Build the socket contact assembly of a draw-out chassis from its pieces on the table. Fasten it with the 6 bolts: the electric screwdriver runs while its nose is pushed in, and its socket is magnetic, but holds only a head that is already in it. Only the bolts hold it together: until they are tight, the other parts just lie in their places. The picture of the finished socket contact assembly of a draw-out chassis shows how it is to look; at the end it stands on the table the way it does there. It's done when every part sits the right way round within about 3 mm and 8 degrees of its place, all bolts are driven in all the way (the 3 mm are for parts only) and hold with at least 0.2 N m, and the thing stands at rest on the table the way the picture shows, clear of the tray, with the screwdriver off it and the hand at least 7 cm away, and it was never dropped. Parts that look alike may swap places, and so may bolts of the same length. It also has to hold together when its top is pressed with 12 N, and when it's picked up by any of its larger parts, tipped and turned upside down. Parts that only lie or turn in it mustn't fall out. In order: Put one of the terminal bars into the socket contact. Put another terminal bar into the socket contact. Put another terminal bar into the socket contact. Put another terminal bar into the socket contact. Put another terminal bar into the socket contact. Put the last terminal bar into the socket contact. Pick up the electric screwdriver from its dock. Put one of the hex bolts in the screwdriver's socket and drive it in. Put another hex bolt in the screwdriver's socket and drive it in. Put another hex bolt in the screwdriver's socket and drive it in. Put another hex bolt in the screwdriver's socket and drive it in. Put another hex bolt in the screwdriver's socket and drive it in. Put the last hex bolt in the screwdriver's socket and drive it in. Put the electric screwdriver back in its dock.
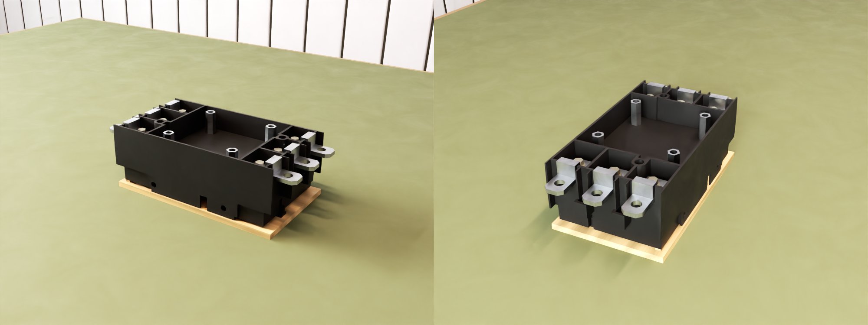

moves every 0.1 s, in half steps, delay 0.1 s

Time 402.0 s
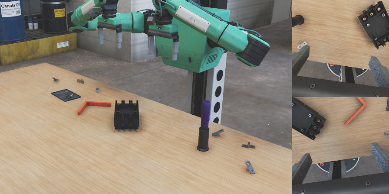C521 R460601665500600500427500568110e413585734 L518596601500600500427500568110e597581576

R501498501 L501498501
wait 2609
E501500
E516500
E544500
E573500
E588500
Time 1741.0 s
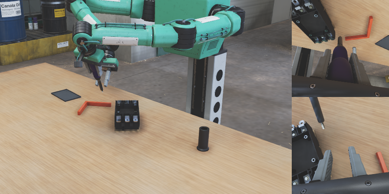C521 R451640644486575436402500522030e411561746 L452614608511586551409489539034e536573599

R455492601e501516637 L562500493475472491500
R448492599e511526647 L562500496476472492500e567478461
R451494599e521536646 L562502499478472494500
R452494601 L565498499478472494500
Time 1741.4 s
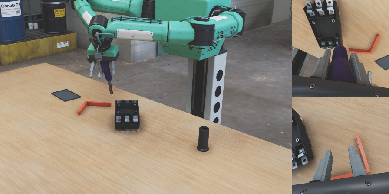C521 R441638664486575435402500522030e411563775 L464615606508593536402500521034e552568588

R452498604e545526640 L568506499476470495500
R455502598 L565512499477470497500
R458498587e558536616 L559512499479470498500
R469494574 L558512503477472499500
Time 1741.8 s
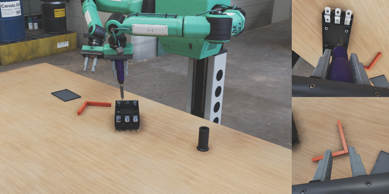C521 R431638686486575435402500522030e420569806 L477617606504598521400504499034e566562582

R478494555 L558518506477472499500
R485492534 L556522504479472501500
R493494515 L545530504482474501500
L531532504486478502500
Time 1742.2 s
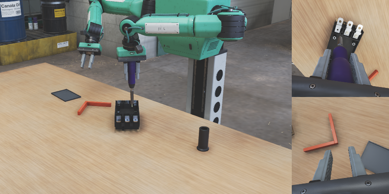C521 R426637696486575435402500522030e430574821 L489621607501600505402502478034e577560579

L515530505491488503500e504502499
L508526503
L503512503
L504502502
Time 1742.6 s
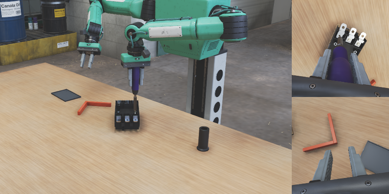C521 R426637696486575436402500522030e430574822 L491628608500600499404499471034e579561578

hold
R503498500
hold
hold
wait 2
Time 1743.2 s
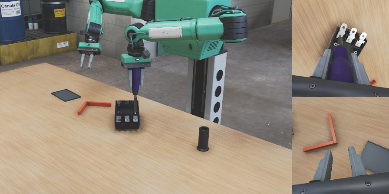C521 R426637696486575436402500522030e430574822 L491628608500600500404499471034e579561578

hold
hold
hold
hold
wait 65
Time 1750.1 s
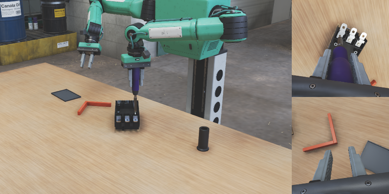C521 R426637696486575436402500522030e430574822 L491628608500600500404499471034e579561578

hold
hold
hold
hold
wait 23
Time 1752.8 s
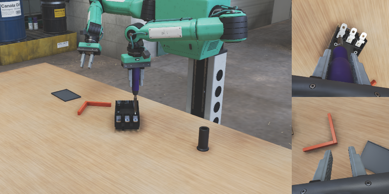C521 R426637696486575436402500522030e430574822 L491628608500600500404500471034e579561578

L503500500
L504504502
L504508502
L503510500
L503510500
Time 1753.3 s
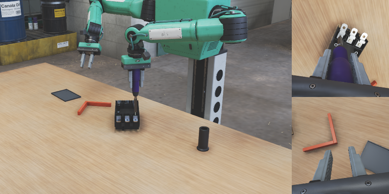C521 R426637696486575436402500522030e430574822 L491630608500600500404500471034e579562578

L503508503
L501506501
L503502497
hold
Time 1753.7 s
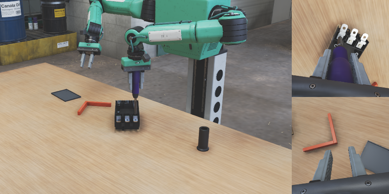C521 R426637696486575436402500522030e430574822 L491632608500600500404500471034e579563578

L507498499
L507496504
L506496506
L501496504
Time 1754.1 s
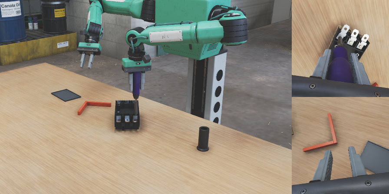C521 R426637696486575436402500522030e430574822 L492632608500600499404499471034e579563578

L498498504
L497498503
L497498500
L500496497
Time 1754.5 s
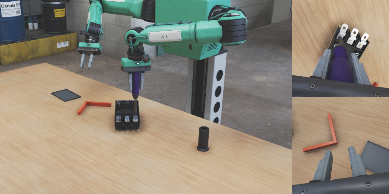C521 R426637696486575436402500522030e430574822 L491632608500600499404500471034e578563578

L503496497
hold
L507498502
hold
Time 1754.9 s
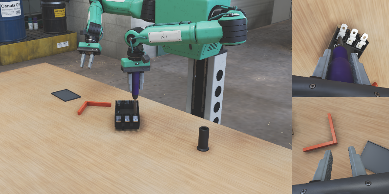C521 R426637696486575436402500522030e430574822 L491632608500600500404500471034e579563578

L504498502
L503498500
hold
hold
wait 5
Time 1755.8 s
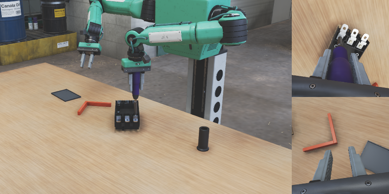C521 R426637696486575436402500522030e430574822 L492633608500600500404499471034e579564578

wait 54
L503498500
L503500500
L503504500
L503508500
L501506499
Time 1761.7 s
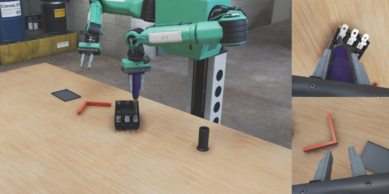C521 R426637696486575436402500522030e430574822 L492633608500600500404499471034e579564578

L502502496
L503502497
L507500499
L507500502
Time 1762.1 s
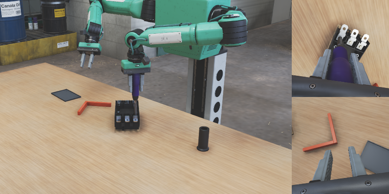C521 R426637696486575436402500522030e430574822 L491634608500600500404500471034e579565578

L506500503
L503500503
L500500503
L499500501
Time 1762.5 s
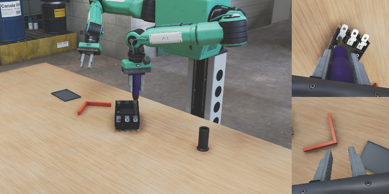C521 R426637696486575436402500522030e430574822 L492634608499600499404499471034e579564578

L497500500
L499500499
L500500497
L502500496
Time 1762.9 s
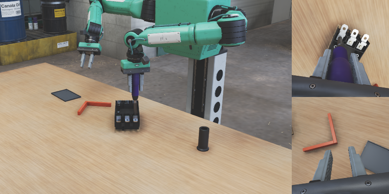C521 R426637696486575436402500522030e430574822 L491634608501600500404500471034e578564578

L504500499
L503500500499498501500
L503500500
L503500500
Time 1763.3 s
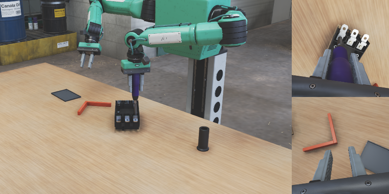C521 R426637696486575436402500522030e430574822 L491634608500600500404500470034e578565578

hold
hold
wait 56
L503504500
L503510500
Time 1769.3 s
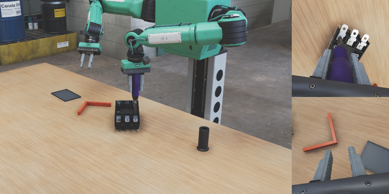C521 R426637696486575436402500522030e430574822 L491634608500600500405500470034e578565578

L503512500
L503512500e496502501
L503512500
hold
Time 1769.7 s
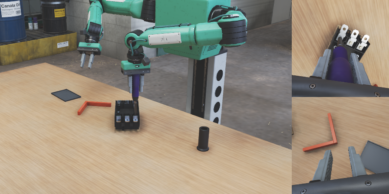C521 R426637696486575436402500522030e430574822 L491635608500600500405500470034e578565578

L503512500
hold
hold
L504512499
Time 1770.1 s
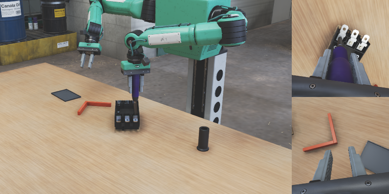C521 R426637696486575436402500522030e430575822 L491635608500600499405500470034e578565578

hold
hold
hold
L504512499
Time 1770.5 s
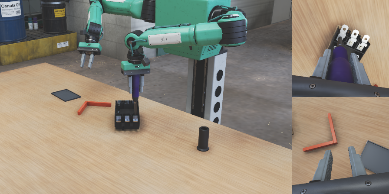C521 R426637696486575436402500522030e430575822 L491636608500600500405500470034e578565578

hold
L506512500
hold
hold
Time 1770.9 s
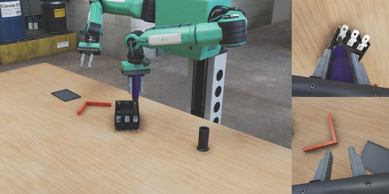C521 R426637696486575436402500522030e430575822 L491636608500600500405499470034e578565578

L504512499
L503512500
hold
hold
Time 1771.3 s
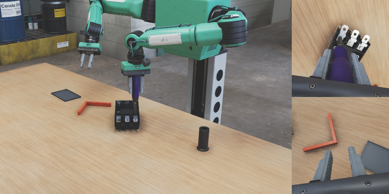C521 R426637696486575436402500522030e430575822 L491636608500600500405500470034e578565578

L504512499
hold
L504512499
hold
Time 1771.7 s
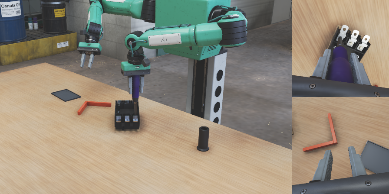C521 R426637696486575436402500522030e430575822 L491636608500600500405500470034e578565578

L503512500
L503514500
hold
hold
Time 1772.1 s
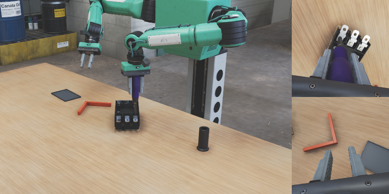C521 R426637696486575436402500522030e430575822 L491636608500600500405500470034e578565578

hold
hold
hold
hold
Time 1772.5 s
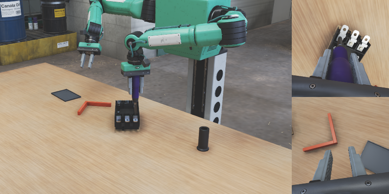C521 R426637696486575436402500522030e430575822 L491637608500600500405500469034e578565578

hold
hold
hold
hold
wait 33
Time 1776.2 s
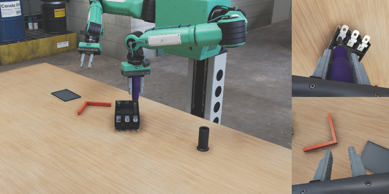C521 R426637696486575436402500522030e430575822 L491637608500600500405500470034e578565578

hold
hold
hold
hold
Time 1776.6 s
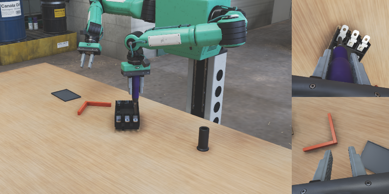C521 R426637696486575436402500522030e430575822 L491637608500600500405500470034e578565578

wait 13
L504506499
L504498499
L506488500
L507478502
L510460499
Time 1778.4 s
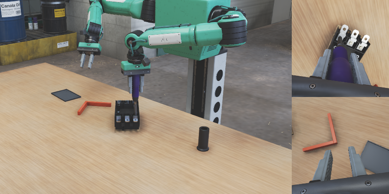C521 R426637696486575436402500522030e430575822 L491635608500600500405500470034e578565578

L517440492
L542442474e545470495
L572454454
L593466441
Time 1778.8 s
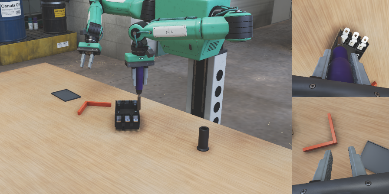C521 R426637696486575436402500522030e431575822 L497625604500600499405500470034e584560578

L599478441
L600484443e606500498
L600484446
L599484444
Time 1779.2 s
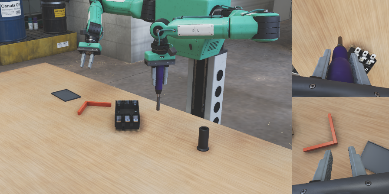C521 R426636696486575436402500522030e430574822 L517621592500600500405499470034e606560576

L600490443
L598490443
L599492444
L597494446e588512532
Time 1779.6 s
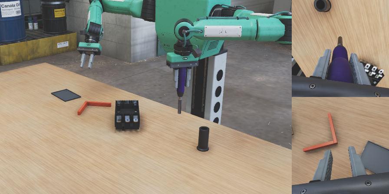C521 R426637696486575436402500522030e430573822 L538619580500600500405500470034e629562580

L593500447
L579512455
L562522463
L537530478
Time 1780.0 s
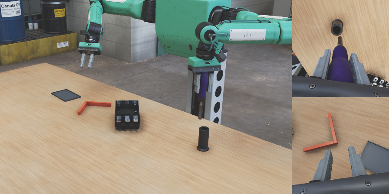C521 R426636696486575436402500522030e431575822 L556621570500600500405500470034e646566586

L514526492
L501514501
hold
L500498503
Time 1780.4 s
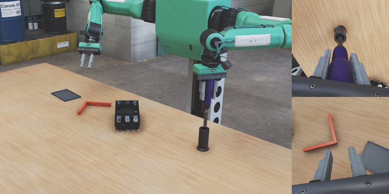C521 R426637695486575436402500522030e430575822 L559626567500600500405500470034e650568588

hold
hold
hold
L501496501
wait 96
L501502501
L503510503
